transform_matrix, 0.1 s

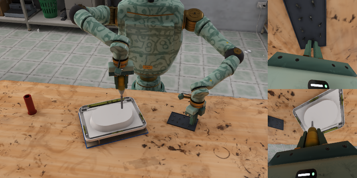R 539 -97 244, 0 0 -100, 26 -97 0, 33. L 505 267 21, -1 0 -100, -78 62 1, 9. Base. Camera 1470 75 937, -79 -10 -60, -12 99 0
right matrix: 0.965 0.261 0.001 0.539 0.261 -0.965 -0.005 -0.097 -0.001 0.005 -1.000 0.244; gripper: 0.033
left matrix: -0.624 -0.781 -0.006 0.505 -0.781 0.624 0.001 0.267 0.004 0.005 -1.000 0.021; gripper: 0.009
base: 0.000 0.000 0.000

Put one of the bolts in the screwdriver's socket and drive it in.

right matrix: 0.965 0.261 0.001 0.539 0.261 -0.965 -0.005 -0.098 0.000 0.005 -1.000 0.245; gripper: 0.000
left matrix: -0.622 -0.783 -0.005 0.505 -0.783 0.622 0.001 0.267 0.003 0.004 -1.000 0.019; gripper: 0.010
